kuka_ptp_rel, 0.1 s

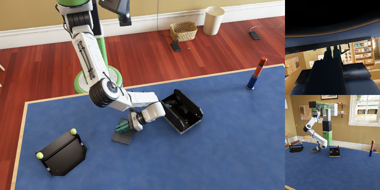R joints -7 74 -135 99 91 -107 26, 626 108 783, 0 -89 -47, 100 1 0, 10. Torso joints 463. Base. Camera 1301 102 1819, -65 13 -75, 19 98 0

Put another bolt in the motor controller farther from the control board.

PTP_REL {A1 -0.05, A2 -0.08, A3 0.01, A4 0.00, A5 0.01, A6 -0.02, A7 0.07}
GRIP(0.0)
